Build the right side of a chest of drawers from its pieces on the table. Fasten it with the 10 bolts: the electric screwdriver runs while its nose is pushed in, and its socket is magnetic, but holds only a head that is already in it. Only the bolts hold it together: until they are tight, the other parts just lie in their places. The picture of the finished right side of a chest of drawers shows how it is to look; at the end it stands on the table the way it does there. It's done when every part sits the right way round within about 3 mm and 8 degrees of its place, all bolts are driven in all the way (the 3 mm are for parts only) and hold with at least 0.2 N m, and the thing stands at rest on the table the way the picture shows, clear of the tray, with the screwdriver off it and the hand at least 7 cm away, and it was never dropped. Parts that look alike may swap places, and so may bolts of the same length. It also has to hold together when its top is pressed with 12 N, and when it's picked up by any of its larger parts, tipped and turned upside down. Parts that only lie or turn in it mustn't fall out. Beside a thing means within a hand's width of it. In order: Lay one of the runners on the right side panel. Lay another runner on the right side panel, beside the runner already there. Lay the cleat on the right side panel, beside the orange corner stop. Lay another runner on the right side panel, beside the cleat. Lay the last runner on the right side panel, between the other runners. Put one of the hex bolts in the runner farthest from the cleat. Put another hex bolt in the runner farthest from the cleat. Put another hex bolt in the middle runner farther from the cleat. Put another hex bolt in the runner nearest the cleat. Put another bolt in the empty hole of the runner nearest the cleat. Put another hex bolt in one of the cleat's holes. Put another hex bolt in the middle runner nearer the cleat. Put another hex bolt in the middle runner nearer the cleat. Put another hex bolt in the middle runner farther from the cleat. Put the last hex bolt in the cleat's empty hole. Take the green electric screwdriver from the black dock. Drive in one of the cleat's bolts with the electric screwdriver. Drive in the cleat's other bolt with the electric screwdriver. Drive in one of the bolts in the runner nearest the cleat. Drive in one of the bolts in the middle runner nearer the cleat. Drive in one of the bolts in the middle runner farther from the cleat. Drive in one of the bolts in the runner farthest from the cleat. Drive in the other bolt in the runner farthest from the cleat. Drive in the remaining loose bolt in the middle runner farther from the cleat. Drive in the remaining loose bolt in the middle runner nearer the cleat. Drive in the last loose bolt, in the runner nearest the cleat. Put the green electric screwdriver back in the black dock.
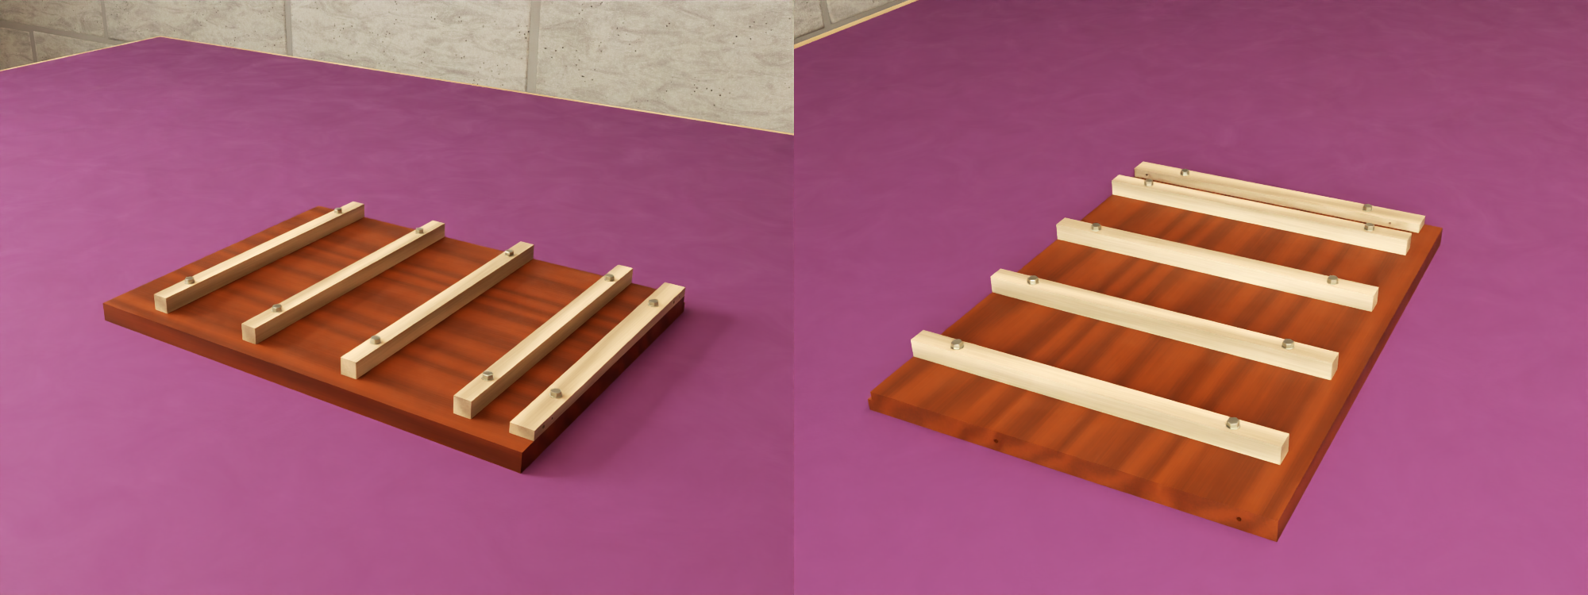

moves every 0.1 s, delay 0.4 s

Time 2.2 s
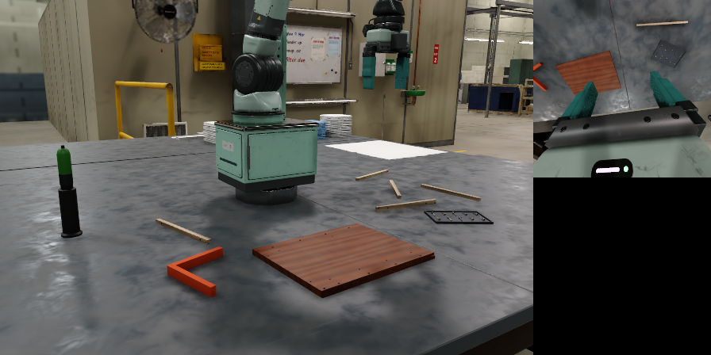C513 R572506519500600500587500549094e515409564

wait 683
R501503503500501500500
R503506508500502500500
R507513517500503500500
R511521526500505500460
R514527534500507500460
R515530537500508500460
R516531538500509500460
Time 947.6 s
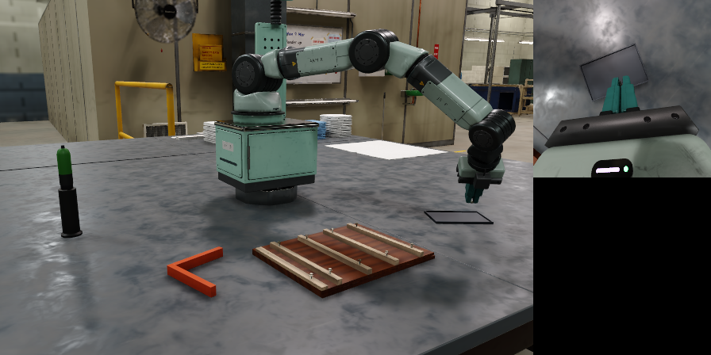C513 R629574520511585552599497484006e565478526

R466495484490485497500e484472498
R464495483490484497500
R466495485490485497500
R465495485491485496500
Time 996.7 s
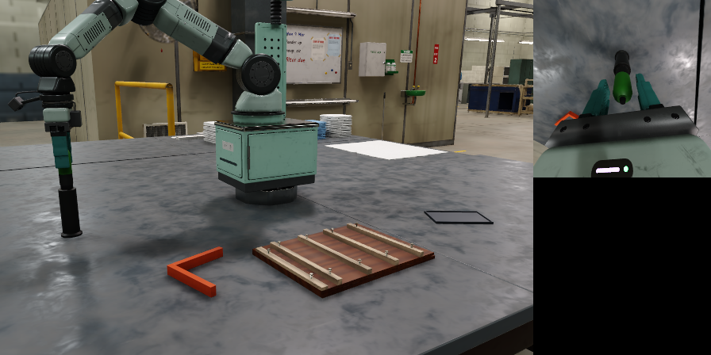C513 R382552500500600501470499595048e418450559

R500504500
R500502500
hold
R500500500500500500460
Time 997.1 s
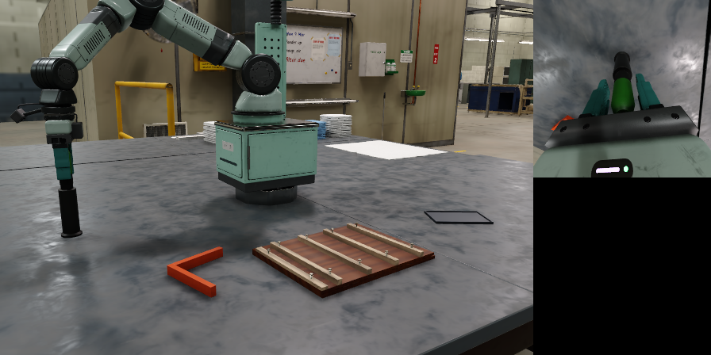C513 R382557500500600501470499596048e417452558

R500500500500500500460
R500500500500500500460
hold
R500500500500500500468
hold
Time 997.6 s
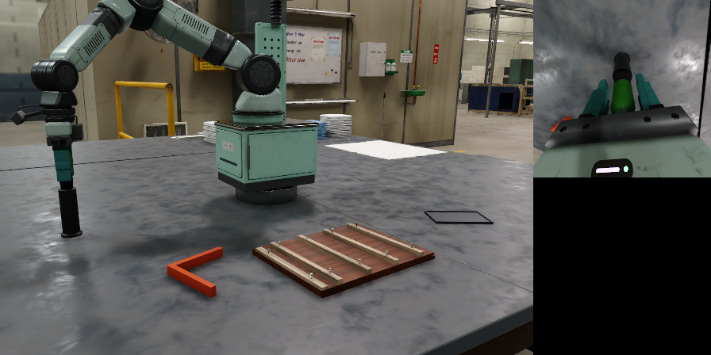C513 R383557500500600501470499596047e417453558

hold
hold
hold
hold
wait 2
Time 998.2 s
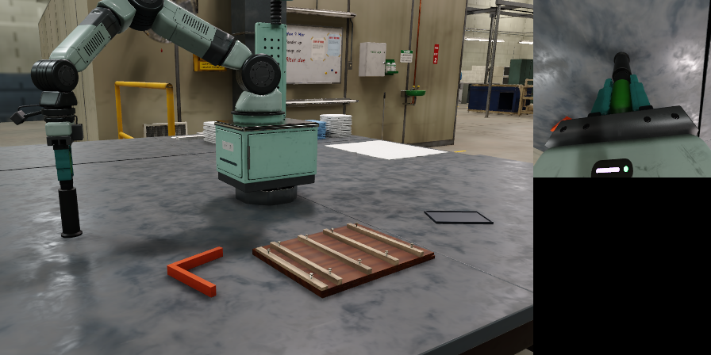C513 R382557500500600501470499596029e417453558

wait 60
R500495500
R500489500
R499474500
R499461500
R500452500
R500451501
R502456499
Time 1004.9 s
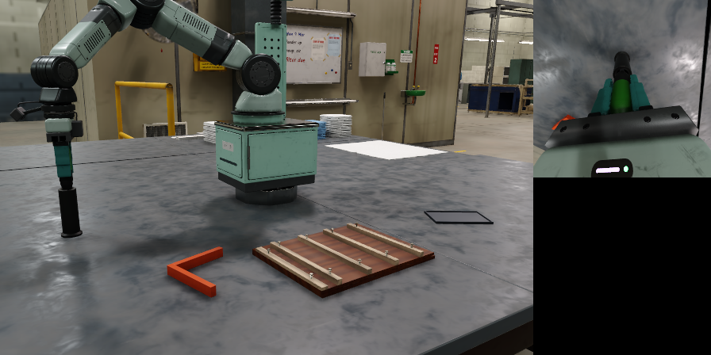C513 R382552500500600501470499595029e418450559

R505466498
R518478495
R533487489
R545493484e516484495
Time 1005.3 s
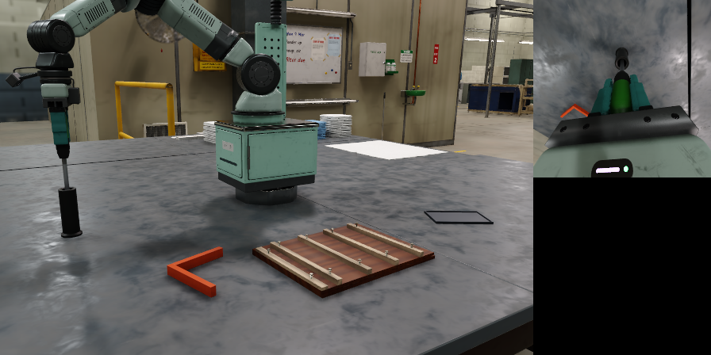C513 R383532500500600500470500596029e424440562

R551497480
R552500481
R553501482
R551503483
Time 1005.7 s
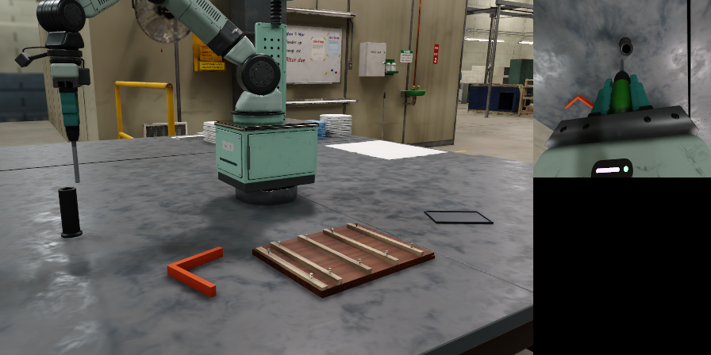C513 R396525495500600501470499595029e431433561

R551504483
R551504484
R551504485
R549505484
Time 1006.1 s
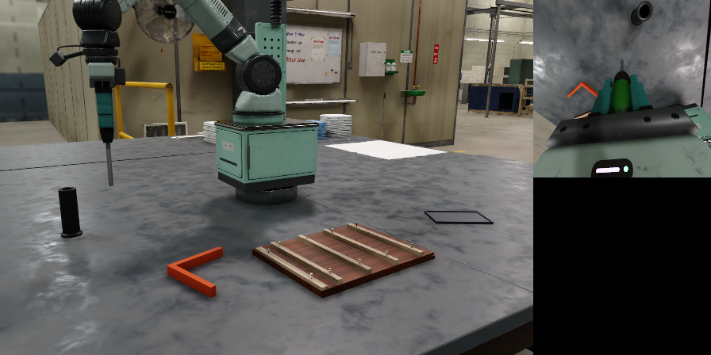C513 R418526487500600501470499596029e439428556

R550507482
R551509482
R551509483
R549510484e513505478
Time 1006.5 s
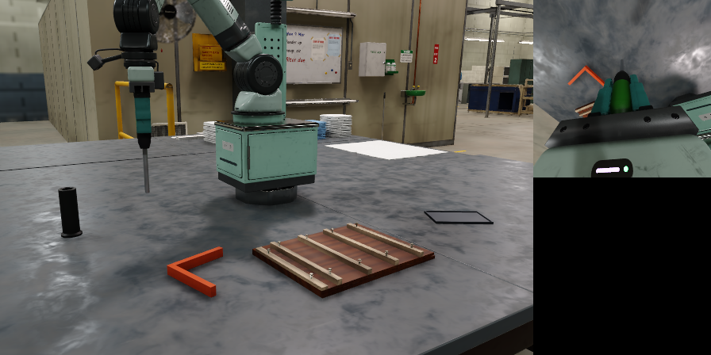C513 R440528480500600501470499596029e447425548

R549512484
R550513484
R551513483
R550515482
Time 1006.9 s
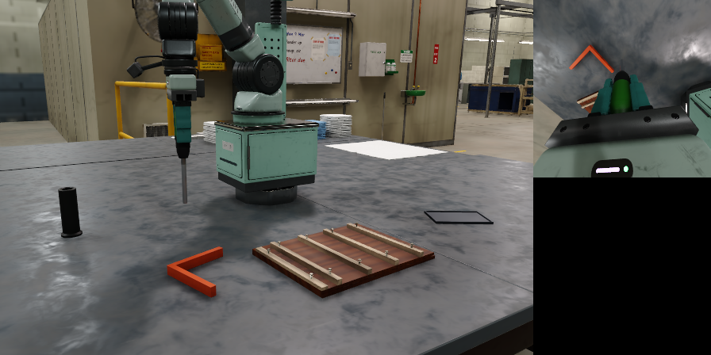C513 R462533473500600501470499596029e453427538

R550518483
R544519485
R537519487
R524516491
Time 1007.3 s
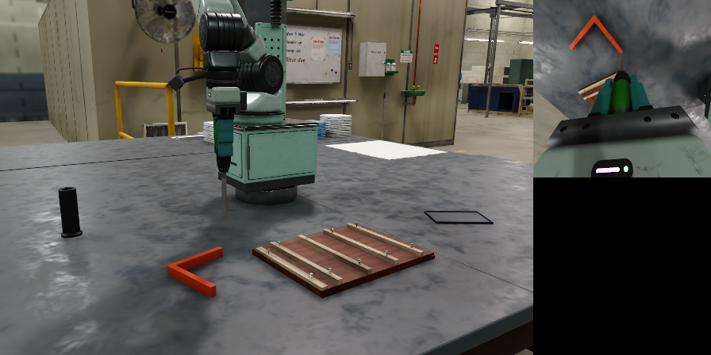C513 R484539465500600501470499596029e462431526

R513514496
R504509499
R501503500
hold
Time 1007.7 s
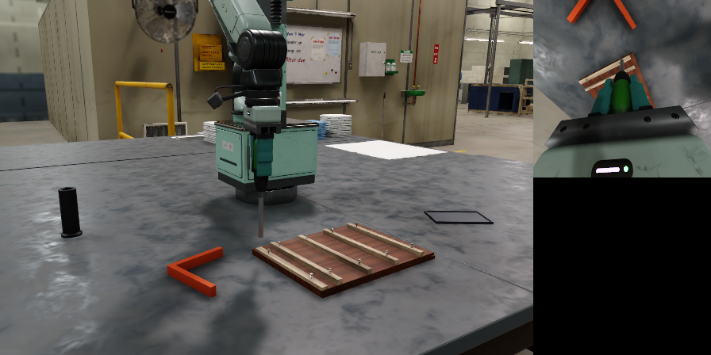C513 R500547460500600501470499595029e470437516

R500499500
hold
hold
hold
hold
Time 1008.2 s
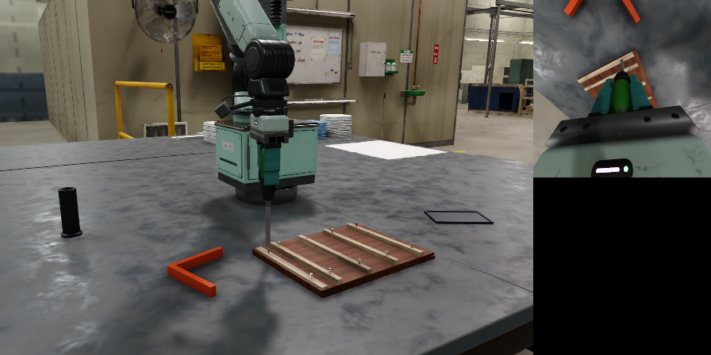C513 R501550460500600501470499596029e471439514

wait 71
R501500500
R501502500
R501503500
R501503500
R501502500
R500501500
R500501500
R500502500
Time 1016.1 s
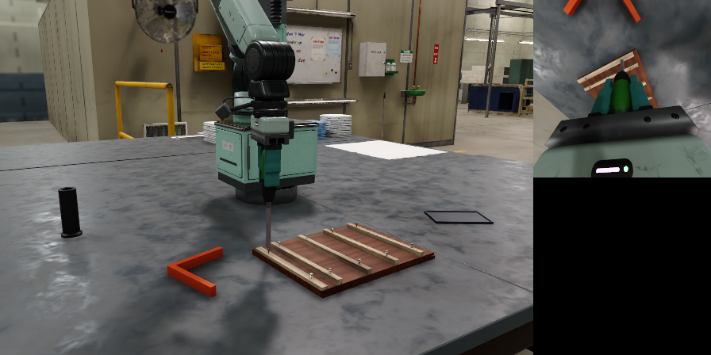C513 R501551460500600501470499596029e471440513

R500502500
R499504500
hold
R499504500
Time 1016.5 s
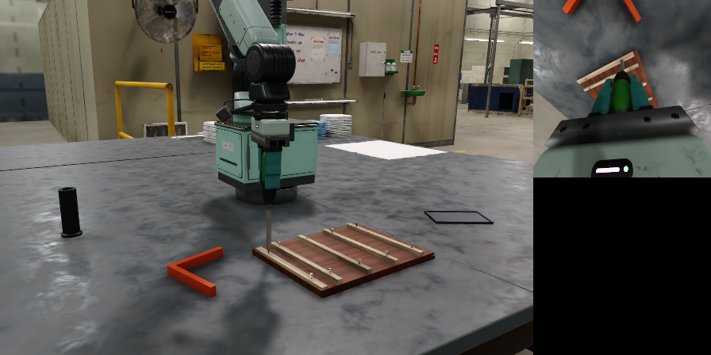C513 R502552460500600501470499596029e471440513

hold
R500503501
hold
R500504500
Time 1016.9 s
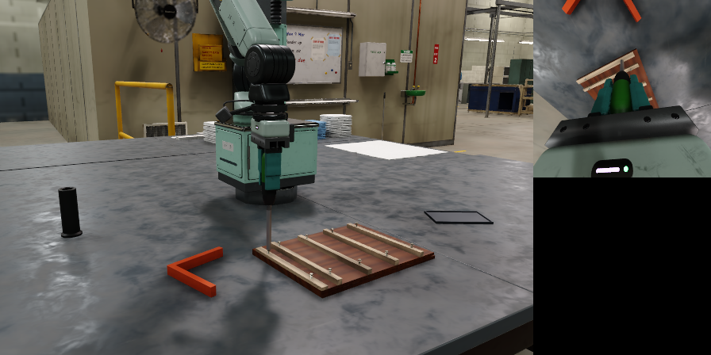C513 R501552459500600501470499596029e471440513

R500504500
hold
hold
hold
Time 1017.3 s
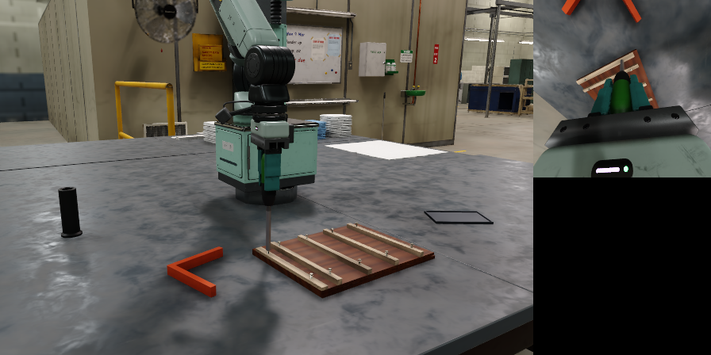C513 R501553460500600501470499596029e471440513

hold
hold
R500504500
hold
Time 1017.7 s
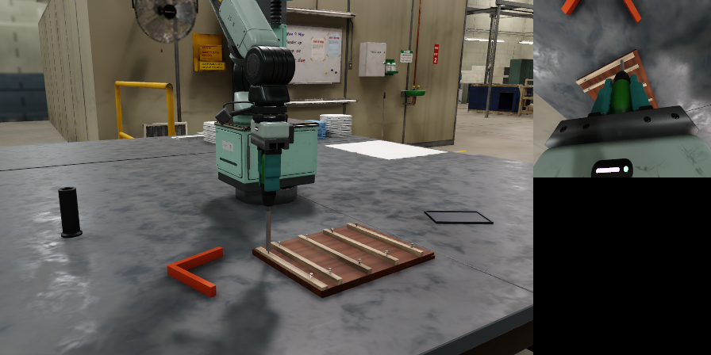C513 R501553459500600501470499596029e471440513

hold
hold
hold
hold
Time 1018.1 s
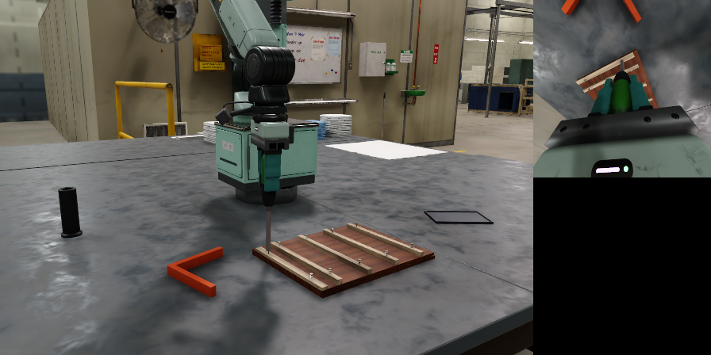C513 R501553459500600501470499595029e471441512

hold
R500504501
hold
hold
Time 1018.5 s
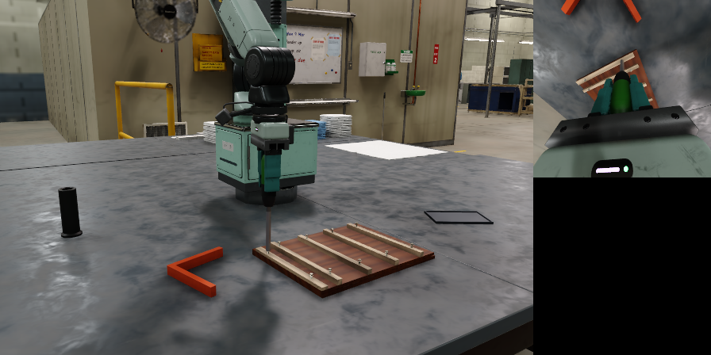C513 R501553459500600501470499595029e471441512

hold
hold
hold
R500504500
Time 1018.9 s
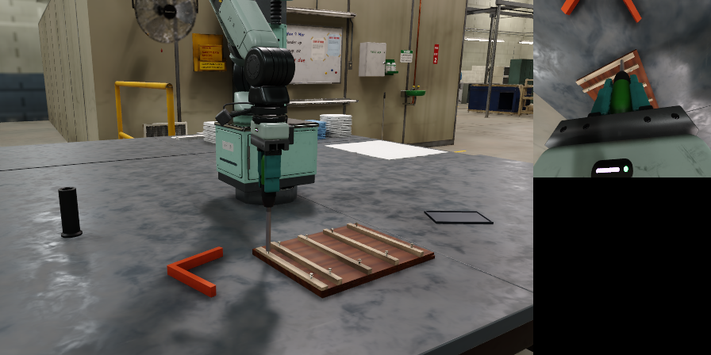C513 R501553460500600501470499596029e471441513

hold
hold
hold
hold
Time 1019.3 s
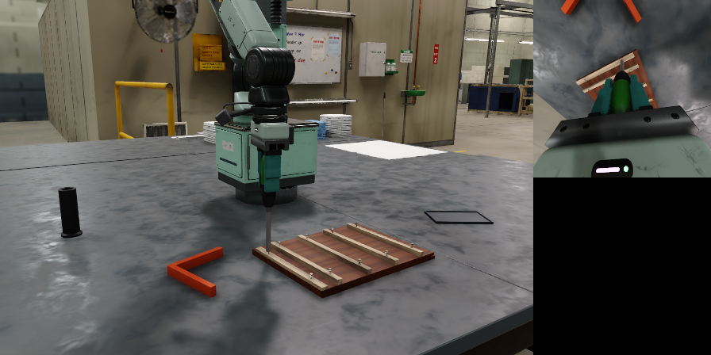C513 R501553460500600501470499595029e471441512

hold
hold
hold
hold
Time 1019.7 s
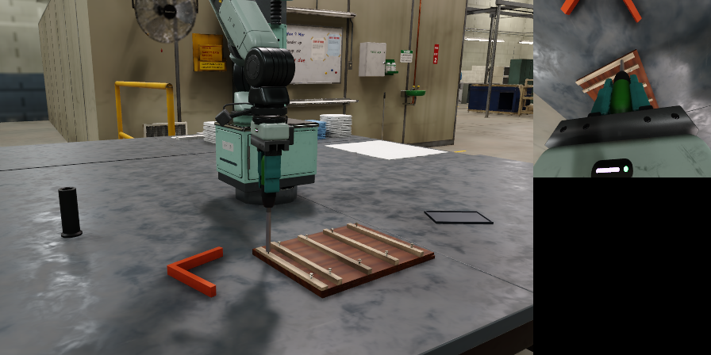C513 R501553459500600501470499595029e471441512

R500504500
hold
hold
hold
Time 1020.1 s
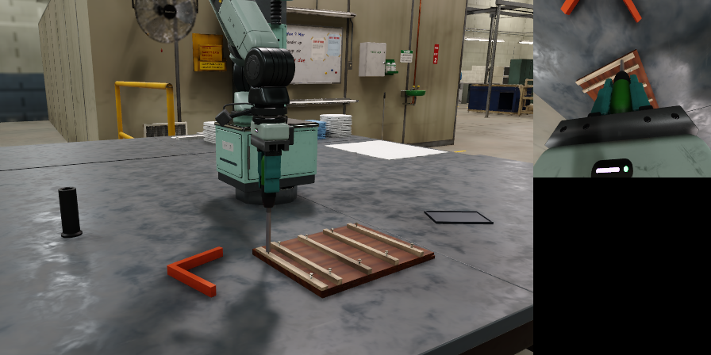C513 R501554459500600501470499595029e471441512

hold
hold
R500504501
hold
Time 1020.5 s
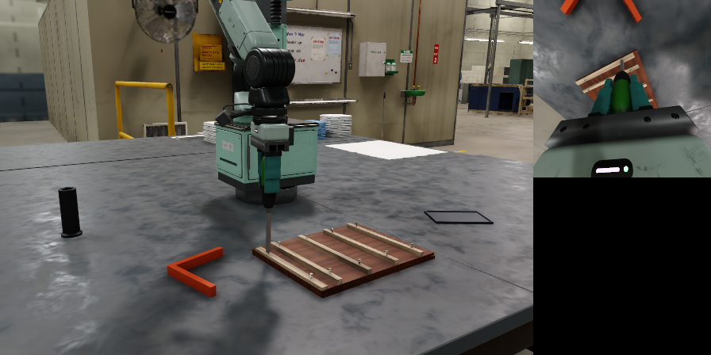C513 R501554459500600501470499595029e471441512

hold
hold
hold
hold
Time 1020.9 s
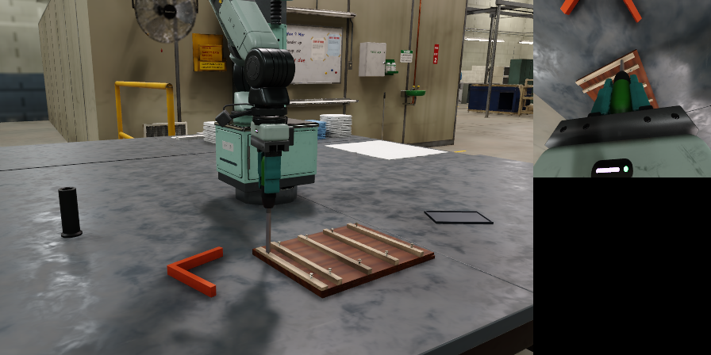C513 R501554460500600501470499596029e471441512

hold
R500504500
hold
hold
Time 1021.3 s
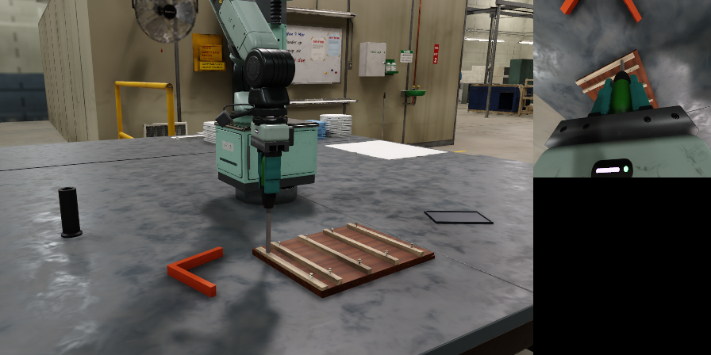C513 R501554460500600501470499596029e471441512

hold
hold
hold
hold
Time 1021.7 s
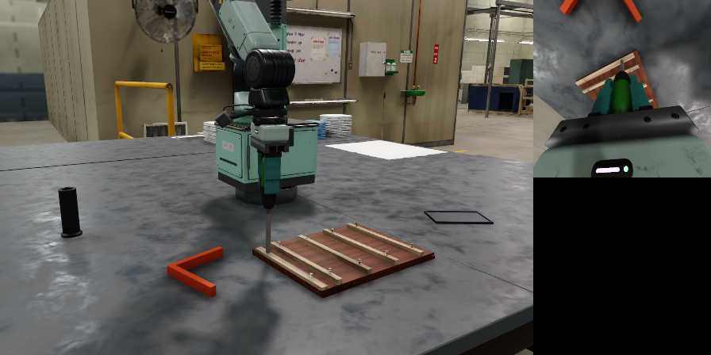C513 R501554459500600501470499596029e471441512

hold
R500504500
hold
hold
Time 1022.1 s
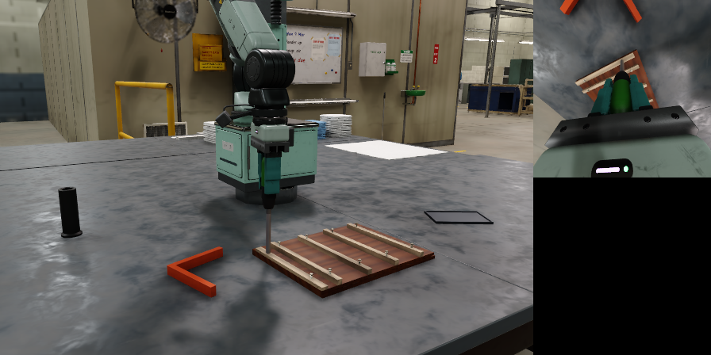C513 R501554459500600501470499595029e471441512

hold
hold
hold
hold
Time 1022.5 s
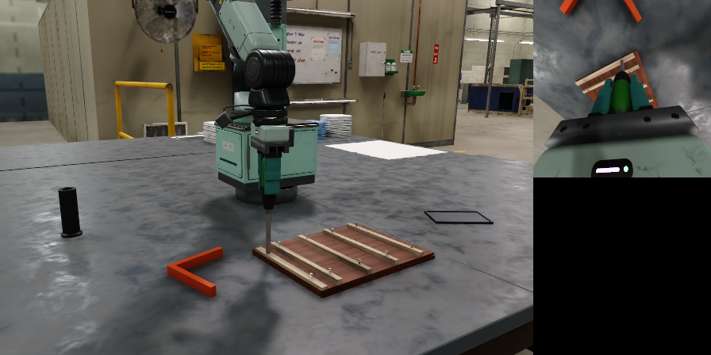C513 R501554459500600501470499595029e471441512

hold
hold
hold
Re540486502
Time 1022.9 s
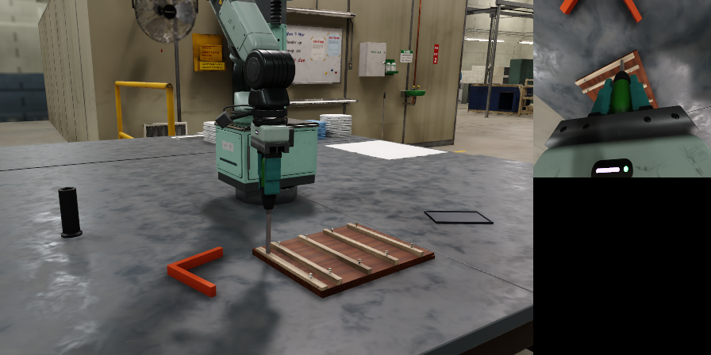C513 R501554459500600501470499595029e471441512

hold
hold
R500504501
R500503501
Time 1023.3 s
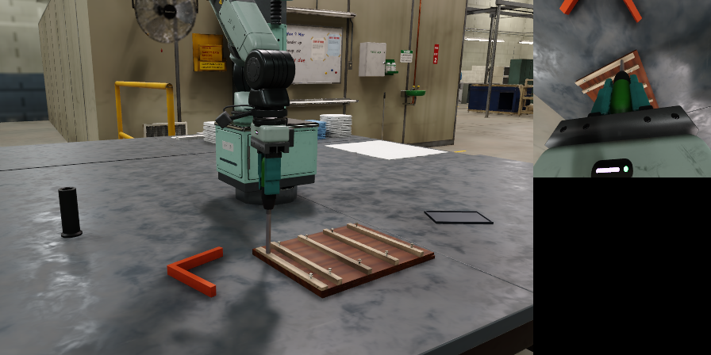C513 R501555460501600501470500595029e477439512

R500501501
R500499500
R500498500
R500498500500498500500
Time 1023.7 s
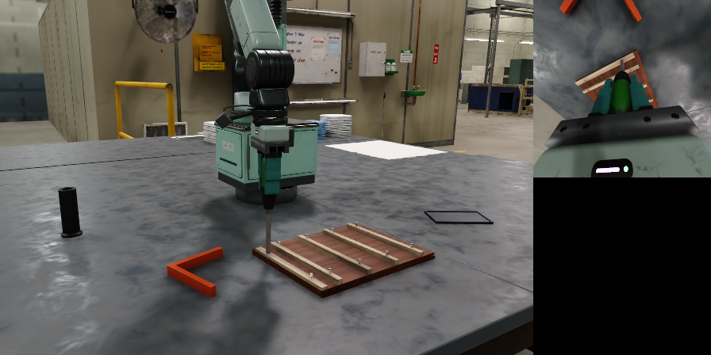C513 R501554460500600501470499596029e481437513

R500497500500493500500
R500497500500491500500
R500497500500500500500
R500498500500508500500
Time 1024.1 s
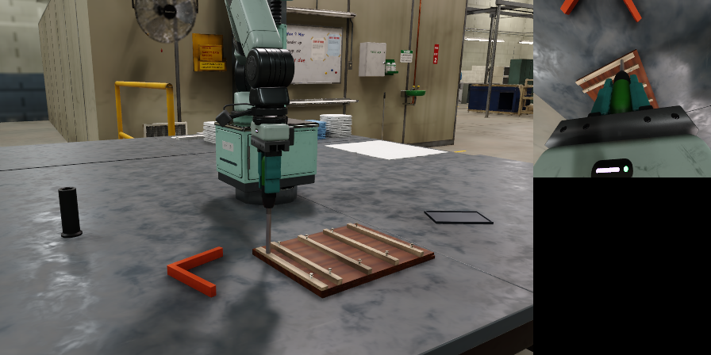C513 R501554460500600501469499595029e481437513

R500498500500507500500
R500497500
hold
hold
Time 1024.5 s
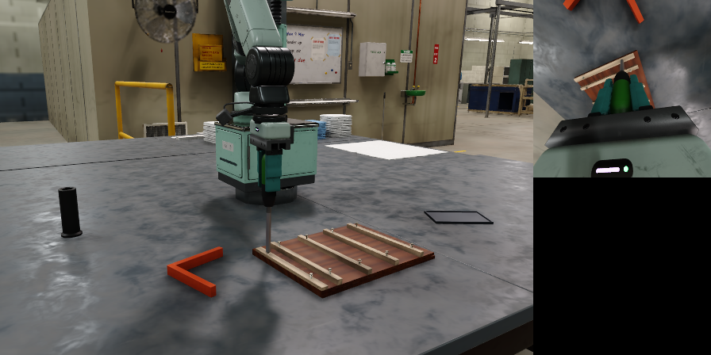C513 R501553460500600501468499595029e481437513

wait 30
R500498500
R501494498
R504490494
R510487485
R516486476
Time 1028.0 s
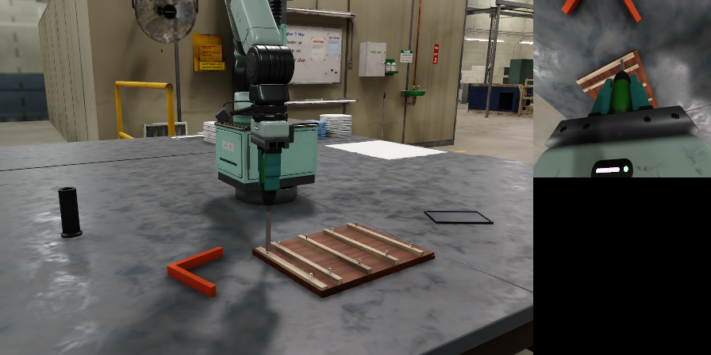C513 R501552460500600501470499595029e481436514

R522488468
R525492463
R525497462
R523502465
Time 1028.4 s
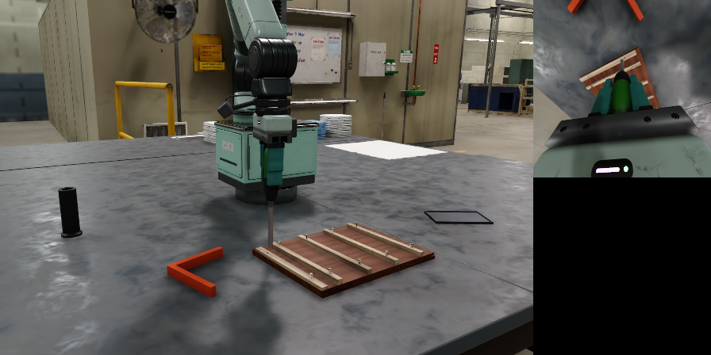C513 R504548455500600501470499595029e483437513

R519506471
R514508479
R508508487
R504508493
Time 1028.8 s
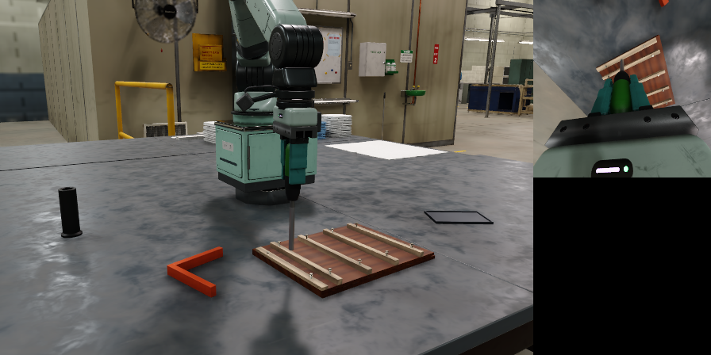C513 R515545439500600501470499595029e490448504

hold
hold
hold
hold
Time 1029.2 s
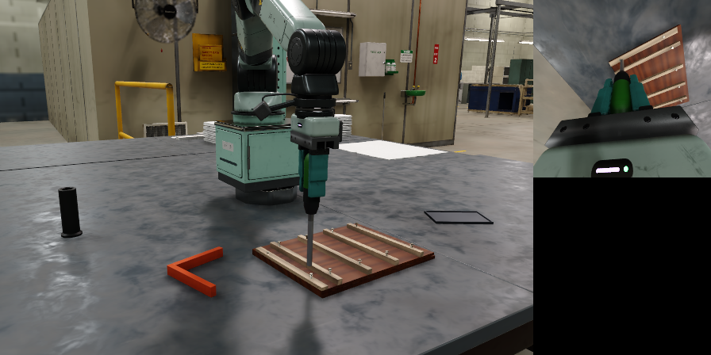C513 R520549431500600501470499595029e494455499

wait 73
R500500499
R500501499
R501502499
R501503499
R500503500
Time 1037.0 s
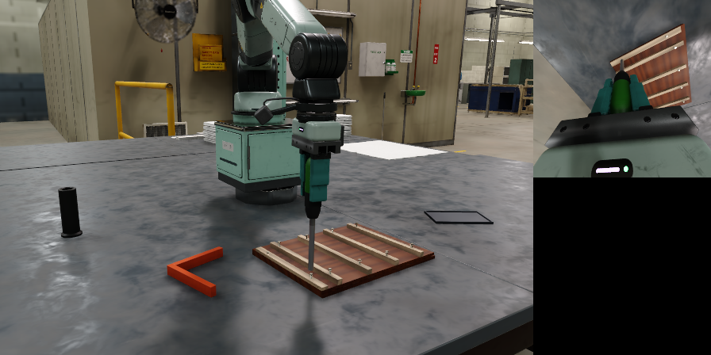C513 R520550431500600501470499595029e494456499

R500502500
R500501500
R500501500
R500502500
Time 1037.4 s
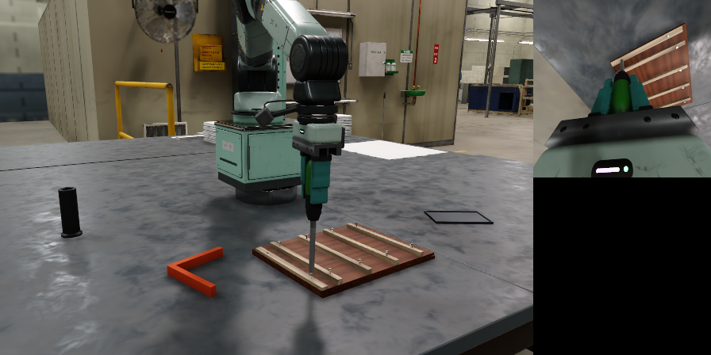C513 R520551431500600501470499595029e494457499

R500502500
R500502500
hold
R500503500
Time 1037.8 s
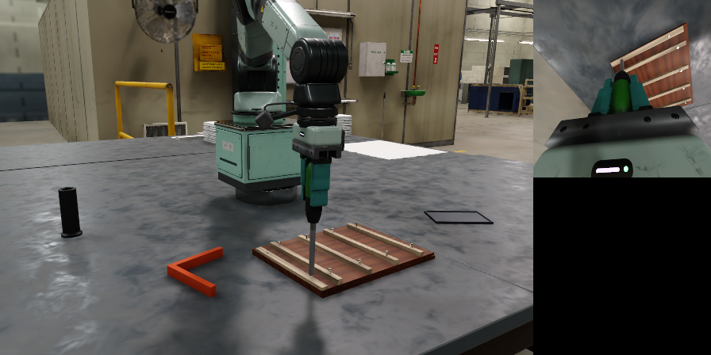C513 R520552431500600501470499595029e494457499

hold
R500504500
hold
R500504500
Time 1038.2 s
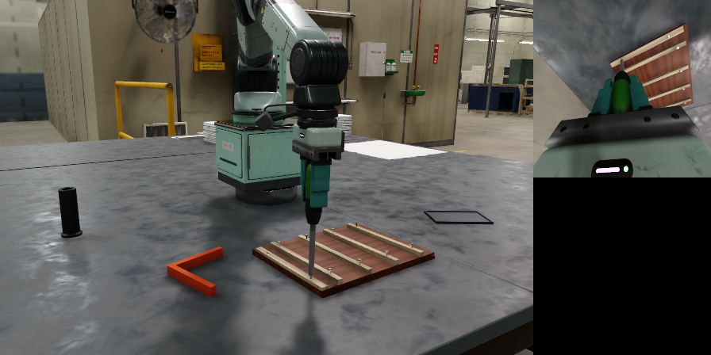C513 R520552431500600501470499595029e494457498

hold
hold
hold
R500504500
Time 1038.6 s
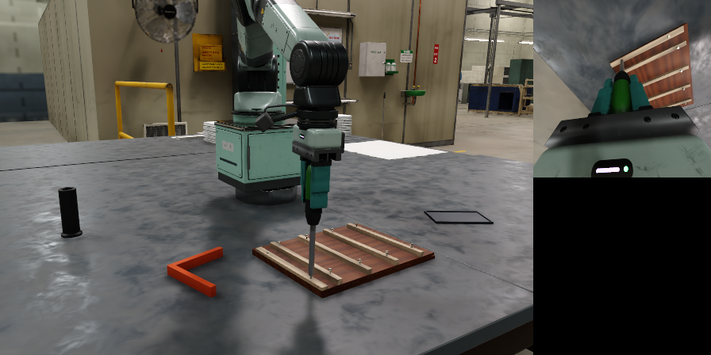C513 R520553431500600501470499595029e494458498

hold
hold
hold
hold
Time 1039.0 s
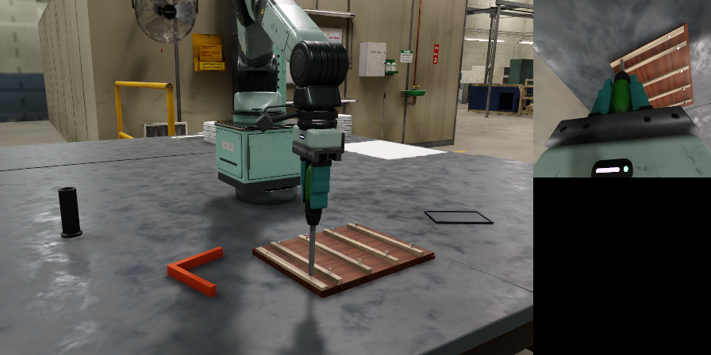C513 R520553431499600501470499595029e494458498

hold
R500504500
hold
hold
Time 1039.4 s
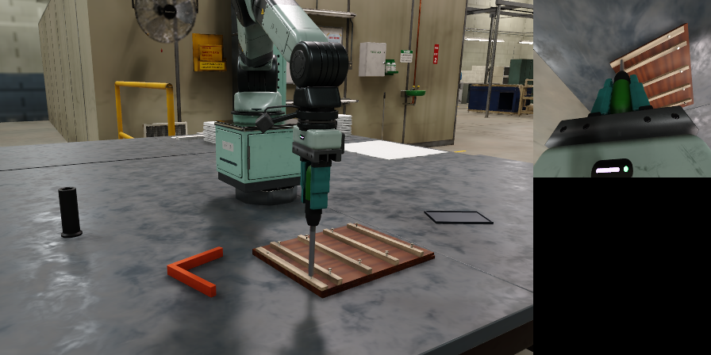C513 R520553431499600501470499595029e494458498

hold
hold
hold
hold
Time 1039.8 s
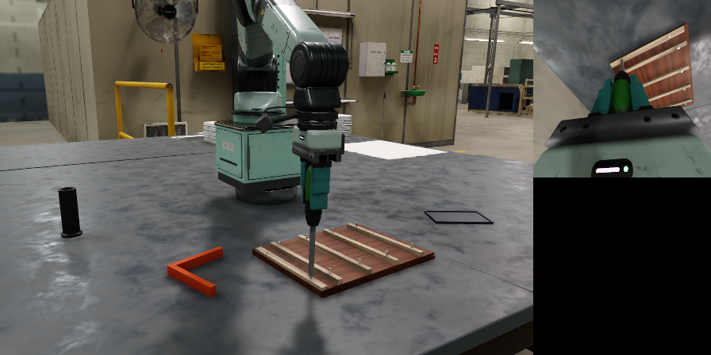C513 R520553431499600501470499595029e494458498

R500504500
hold
hold
hold
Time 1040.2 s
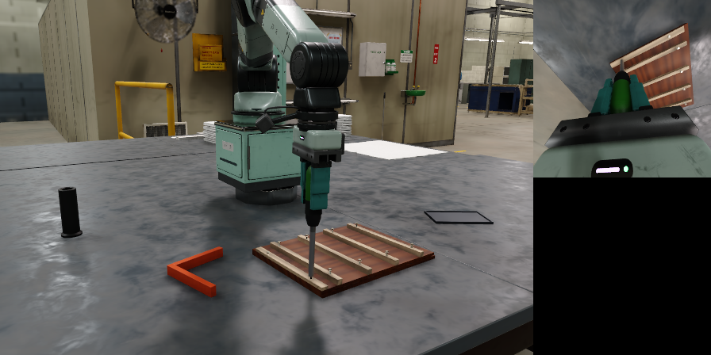C513 R520553431499600501470499595029e494458498

hold
hold
hold
R500504500
